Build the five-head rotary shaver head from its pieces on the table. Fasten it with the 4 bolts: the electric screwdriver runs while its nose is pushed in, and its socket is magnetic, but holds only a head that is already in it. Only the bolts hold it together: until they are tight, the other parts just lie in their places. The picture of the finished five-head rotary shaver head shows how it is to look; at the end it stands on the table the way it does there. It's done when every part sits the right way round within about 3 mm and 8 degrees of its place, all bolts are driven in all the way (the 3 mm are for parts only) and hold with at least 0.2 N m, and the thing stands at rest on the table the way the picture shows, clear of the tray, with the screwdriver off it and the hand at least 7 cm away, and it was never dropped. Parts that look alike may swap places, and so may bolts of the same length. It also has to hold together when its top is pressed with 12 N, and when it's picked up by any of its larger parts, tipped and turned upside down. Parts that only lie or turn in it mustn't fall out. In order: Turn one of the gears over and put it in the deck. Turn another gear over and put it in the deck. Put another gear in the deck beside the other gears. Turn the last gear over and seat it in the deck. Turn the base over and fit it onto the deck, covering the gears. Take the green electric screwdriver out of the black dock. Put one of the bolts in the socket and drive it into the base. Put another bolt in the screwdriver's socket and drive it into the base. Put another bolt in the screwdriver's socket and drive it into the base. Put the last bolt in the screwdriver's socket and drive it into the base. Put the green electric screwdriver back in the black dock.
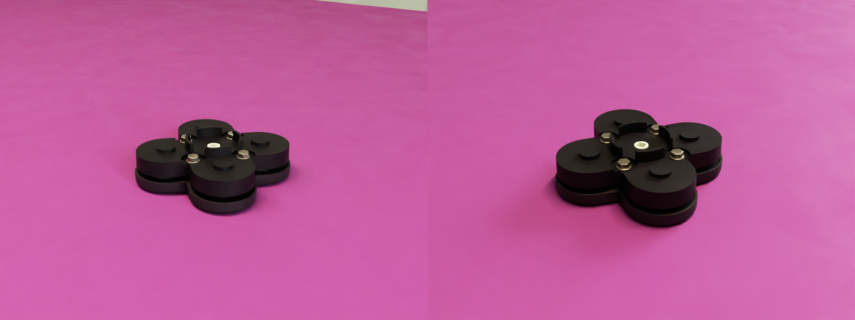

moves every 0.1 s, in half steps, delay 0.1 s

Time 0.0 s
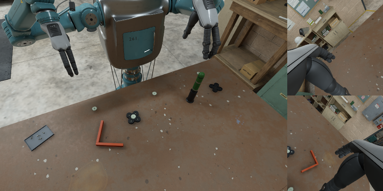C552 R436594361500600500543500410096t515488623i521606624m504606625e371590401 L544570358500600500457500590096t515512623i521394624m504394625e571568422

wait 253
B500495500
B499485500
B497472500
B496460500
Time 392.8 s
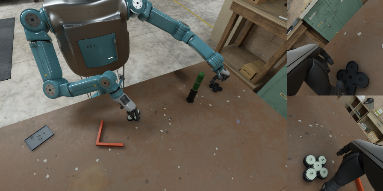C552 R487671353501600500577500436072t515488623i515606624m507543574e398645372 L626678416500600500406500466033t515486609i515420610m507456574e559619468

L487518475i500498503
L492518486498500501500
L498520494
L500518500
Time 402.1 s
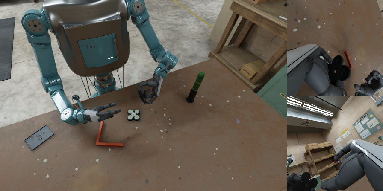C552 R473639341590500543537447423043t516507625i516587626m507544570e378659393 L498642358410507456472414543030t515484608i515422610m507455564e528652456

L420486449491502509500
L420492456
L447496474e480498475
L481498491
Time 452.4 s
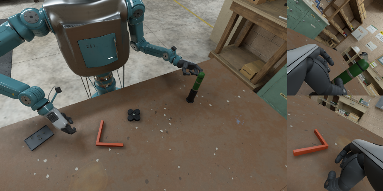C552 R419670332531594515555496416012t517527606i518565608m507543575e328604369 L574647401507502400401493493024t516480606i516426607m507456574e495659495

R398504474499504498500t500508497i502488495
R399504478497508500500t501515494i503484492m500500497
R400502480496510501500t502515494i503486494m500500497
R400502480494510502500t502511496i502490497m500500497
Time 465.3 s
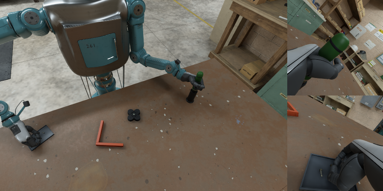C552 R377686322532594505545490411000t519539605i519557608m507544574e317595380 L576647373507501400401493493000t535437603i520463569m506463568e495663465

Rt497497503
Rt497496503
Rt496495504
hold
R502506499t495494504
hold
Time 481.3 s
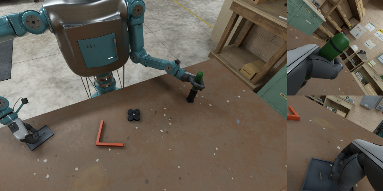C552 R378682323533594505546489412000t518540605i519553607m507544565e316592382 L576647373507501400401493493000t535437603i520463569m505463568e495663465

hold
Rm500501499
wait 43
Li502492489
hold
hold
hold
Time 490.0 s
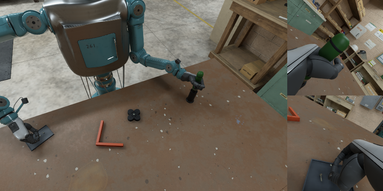C552 R379680323534594506545489412000t518540605i519553607m507545563e316592382 L576645373507502400401492493000t535437603i520463569m506463567e495663464

R570492485513514476500 L499430498e534498500
R579498481516516474500 L500432497e544496503
R577496480515518472500e519550482 L500434497e549494504
R569496481515518472500 L498436497e552490505
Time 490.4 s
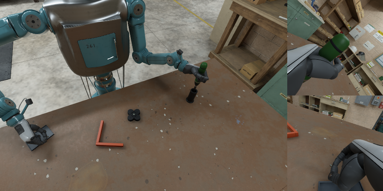C552 R393677320549587510536490407000t518540605i519553607m507545563e318597379 L576631373507502400401492493000t535437603i520463569m506463567e501662464

R562500483515518472500 L490444492501502502500e553488506
R557494484513518474500 L477456482499504508500e547488501
R550494492513518474500 L461472469498508514500e530492491
R544488496510520473500 L443488454495512521500e516494484
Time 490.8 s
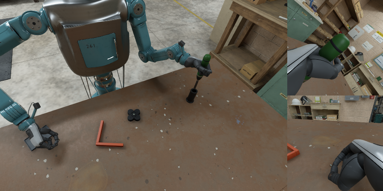C552 R408675316566574511523494403000t518540605i519553607m507545563e322609377 L573619371506501400401490494000t535437603i520463569m506463567e511660465

R537484504509524474500 L431504443492514527500e507494483
R530480511507526478500 L427512439491514529500e502496479
R524476517501528480500 L427514439491514529500m500491489e505496479
R528476526496528483500 L427516439491514529500e515494482
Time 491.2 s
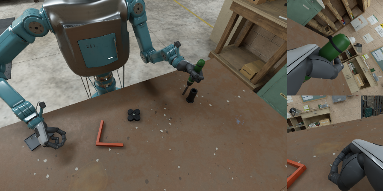C552 R417672317580560504506499400000t518540605i519553607m507545563e325625386 L559619360497495400404472504000t535437603i520463569m506463567e513659461

R535478536494528487500 L427514439488514528500e511494480
R553480544490526490500 L427514439487516526500e504494478
R565482547487526492500 L427512439488518525500e504492475
R578484548487524495500 L426512440488520525500e500492473
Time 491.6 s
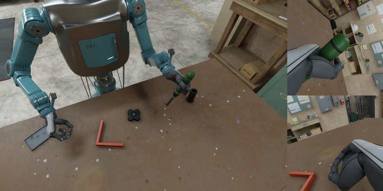C552 R425667323584551485486495401000t518540605i519553607m507545563e337648407 L543622347489484402413453517000t535437603i520463569m505463567e514658456

R583486542488520494500e627556580 L423512439489522522500
R581492524493514493500e600534542 L423510439491524521500m501491489
R571496507495510493500e572520508 L423506439492526520500
R560502492e548510481 L425504438495528518500
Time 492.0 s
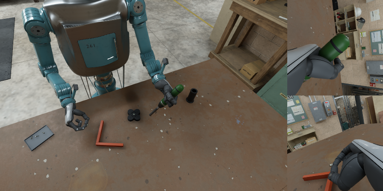C552 R441664331583546469470488405000t518540605i519553607m507545563e363661424 L527624334477473406427442535000t535437603i520463569m505463567e511658449

R548504485e530506469 L426500440497530517500
R528502490 L429496440499532516500
L430496439502532513500
R500500500 L431494441505532511500
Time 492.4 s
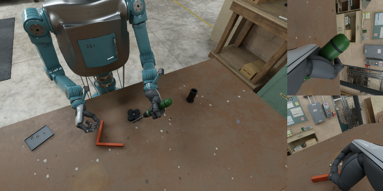C552 R452664328583544466468488406000t518540605i519553607m507545563e370663420 L510624321462466414444434551000t535437603i520463569m506463567e512654440

L430494442508534511500e532452441
L430494439509534513500
L431496441508532511500
L430502456507528510500e510452449
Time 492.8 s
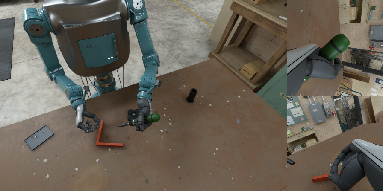C552 R452664328583544466468488406000t518540605i519553607m507545563e370662419 L494624308446464424464428559000t535437603i520463569m506463567e517645428

L429512476504522509500
L432526501499516508500
L440532515493510505500
L465522513
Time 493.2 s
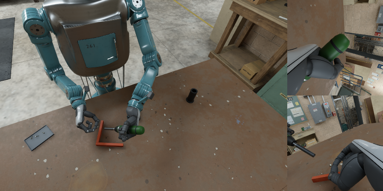C552 R452664328583544466468488406000t518540605i519553607m507545563e370663419 L479627303437461433480425563000t535437603i520463569m506463567e516639421

L489506505
Lm500491489
hold
hold
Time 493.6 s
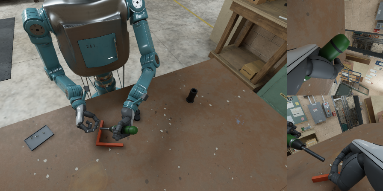C552 R452664328583544466468488406000t518540605i519553607m507545563e370663419 L474630305436459435482426565000t535437603i520463569m506463567e514641422

hold
hold
hold
hold
hold
hold
hold
Lm501491489
hold
hold
hold
hold
hold
hold
hold
hold
hold
hold
hold
hold
Li502492489
hold
hold
hold
hold
Lm500491490
hold
hold
hold
Li501491489
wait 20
R500500500496502501500
R505498497488506504500e511502509
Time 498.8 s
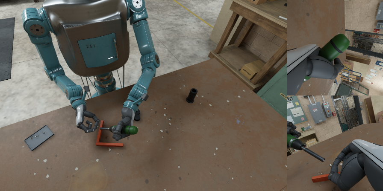C552 R452664328583544466468488406000t518540605i519553607m507545563e370663419 L474630305436459435482426565000t535437603i520463568m505463567e514641422

R508496494481510504500i501495497e522502514
R509494491476510504500e531502520
R510496493479510505500e535502522
R511494495487508502500e526502509
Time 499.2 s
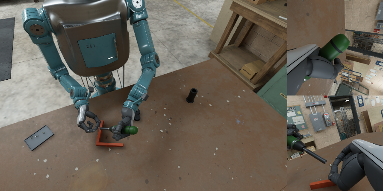C552 R453663326579541455463473411000t518540605i519553607m507545563e375663422 L474630305436459435482426565000t535437603i520463568m505463567e514641422

R512492496493504500500
hold
hold
hold
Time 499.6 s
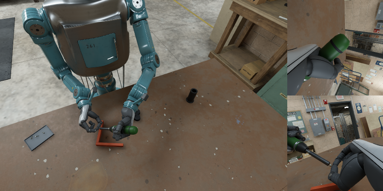C552 R455662326578540451461469413000t518540605i519553607m507545563e379663423 L474630305436459435482426565000t535437603i520463568m505463567e514641422

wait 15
Lm501491489
hold
hold
R500498500
hold
hold
R502500499499498498500e493500493
R504498499
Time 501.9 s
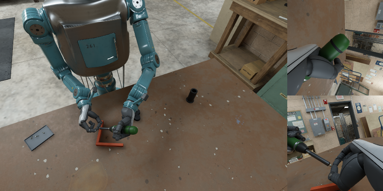C552 R455662326578540451461469413000t518540605i519553607m507545563e379663423 L474630305436459435482426565000t535437603i520463568m506463567e514641422

R503496498e491500487
Re488500484
R500498497e488500484
R502500496e490500485
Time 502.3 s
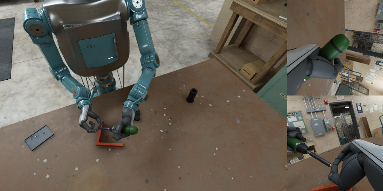C552 R455662325578539451461469413000t518540605i519553607m507545563e377663421 L474630305436459435482426565000t535437603i520463568m506463567e514641422

Re492498486 Lm500491490
R500500497e491498487
Re491500487
R502500499502502499500e491500484
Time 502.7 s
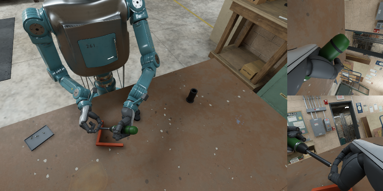C552 R456662325578539451461469413000t518540605i519553607m507545563e375663418 L474630305436459435482426565000t535437603i520463568m505463567e514641422

R500498500511510505500e494498475
R500496503520520511500e505498465
R501496504524524513500e517498459
R502498506524522513500e524496458
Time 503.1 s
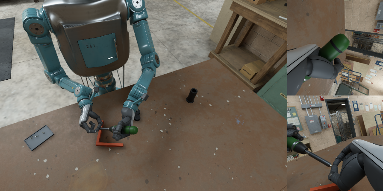C552 R455662324573545449456474414000t518540605i519553607m507545563e374663413 L474630305436459435482426565000t535437603i520463568m505463567e514641422

R502498506517516510500e520496466
R501498504510510508500e511496478
Re500496483
R498502501e490496485
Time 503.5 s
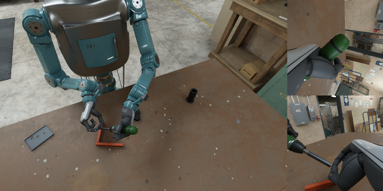C552 R455662325563556446447481417000t518540605i519553607m507545563e378662406 L474630305436459435482426565000t535437603i520463568m505463567e514641422

R496504501e485498486
R494504502t500504498
Re490498492
hold
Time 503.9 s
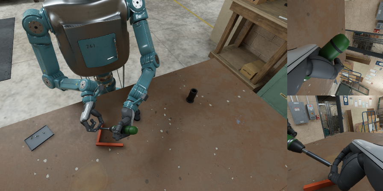C552 R455662325562557446446481418000t518540605i519553607m507545563e376662403 L474630305436459435482426565000t535437603i520463568m505463567e514642422

hold
hold
hold
hold
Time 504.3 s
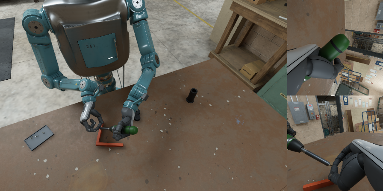C552 R455662326562557447446481418000t518540606i519552607m507545563e375661403 L474630305436459435482426565000t535437603i520463568m505463567e514641422

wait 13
Li501491490
Lm500491489
hold
hold
hold
hold
hold
Ri501496498
Li501492489m501491490
hold
hold
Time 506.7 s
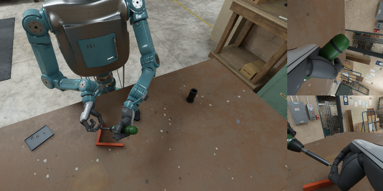C552 R454662326562557447446481418000t518540606i519552607m507545563e375661403 L474630305436459435482426565000t535437603i520463569m505463567e514641422

hold
L500500500500500500500
hold
Li502492489
Rt501505497
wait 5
Lm500491490
Li501492489
hold
hold
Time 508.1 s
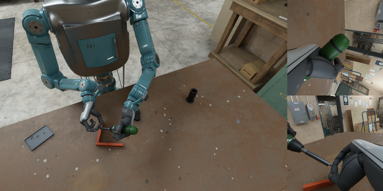C552 R454662326562557447446481418000t518540606i519552608m507545563e375661403 L474630305436459435482426565000t535437603i520463568m505463567e514641422

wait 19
R500500500t501503499i500498499 Li501491490
Rt500501500i500499500
Rt500499500i500501500
Rt500498500i500502500
Rt500497500i500503500
Rt500496500i500505500m500500501
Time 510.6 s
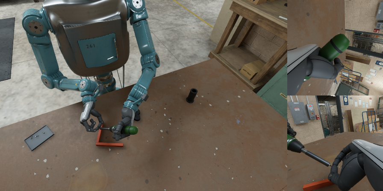C552 R455662326562557446446481418000t518539606i519553608m507545563e375661403 L474630305436459435482426565000t535437603i520463568m505463567e514641422

Rt500495500i499506500m500499505
Rm500498507
Rm500499507 Li501492489
Rm500500506
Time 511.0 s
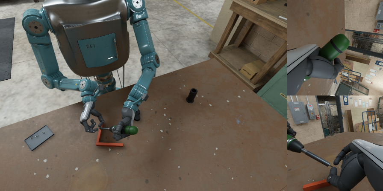C552 R454662326562557447446481418002t518534606i519560608m507543568e375661403 L474630305436459435482426565000t535437603i520463568m505463567e514641422

R495496506t500499500i500501500
R480486517
R476482532502496499500m500500501
R486484546505488497500
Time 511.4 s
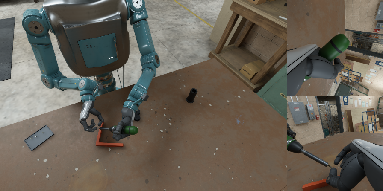C552 R453661327562557447446481418004t518533606i518561608m507543573e373661404 L474630305436459435482426565000t535437603i520463568m505463567e514641422

R505490560509478496500 L500498510498500494500
R523498574512466496500e459492504 L500498534493500480500
R533502582514460495500 L502498555488500469500
R537504584513458494500 L501496560487500468500
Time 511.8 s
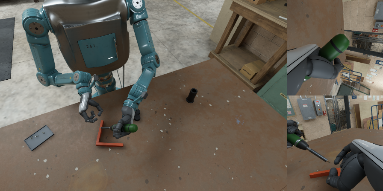C552 R454659340571558461460488409004t518533606i518561608m507543574e366661407 L474630308433461436478429567000t535437603i520463568m505463567e515643425

R537508577513462494500e470490492 L501496560487502468500e525520546
R534518562512466496500 L500496559486502466500
R535528544509476496500 L500498559486502466500
R536538524505488497500 L499500562486502466500
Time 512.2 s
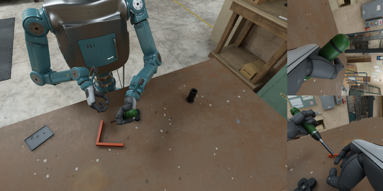C552 R461660356580558484483497402004t518533606i518561608m507543574e359659406 L474630320426470439464441572000t535437603i520463568m505463567e519649436

R537548511 L499498562486500466500i502491490
R537554504 L501498560486500466500e527506545
R529546499 L501498558487502468500
R516522498 L501496558487502468500
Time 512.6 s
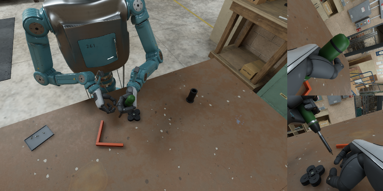C552 R470671361582557493491500400004t518533606i518561608m507543574e364661409 L474630335420485442450463578000t535437603i520463568m505463567e523652446

R503506500 L500496559487502468500
L497498556487502468500
L497508544490502472500
L497522524
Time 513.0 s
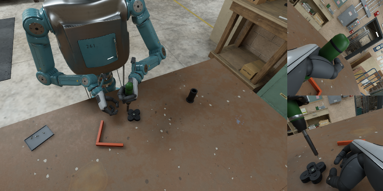C552 R472674361582557493491500400004t518533606i518561608m507543574e365661409 L474630347418499443444483581000t535437603i520463568m505463567e528652456

L499534508
L498538501m501490491
L500530500
L500514500
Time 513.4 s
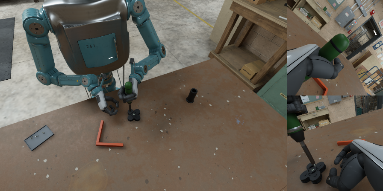C552 R472674361582557493491500400004t518533606i518561608m507543574e365661409 L474637350417502444444488582000t535437603i520463568m506463567e527653461

hold
Li501492489m500491490
hold
hold
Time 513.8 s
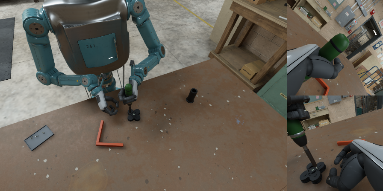C552 R472674361582557493491500400004t518533606i518561608m507543574e365661409 L474639350417502444444488582000t535436603i520463568m506462567e527654462

hold
hold
hold
hold
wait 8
